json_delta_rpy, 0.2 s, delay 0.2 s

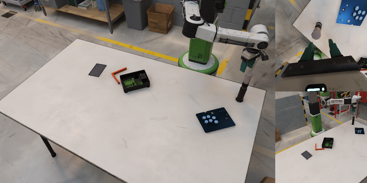R 552 426 1034, -1 0 -100, 86 -51 0, 50. Base. Camera 1652 407 1897, -57 -39 -73, -49 87 -9

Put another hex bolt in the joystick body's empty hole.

{"base": {"forward": -0.7, "left": -38.9, "turn_left": -0.1}}
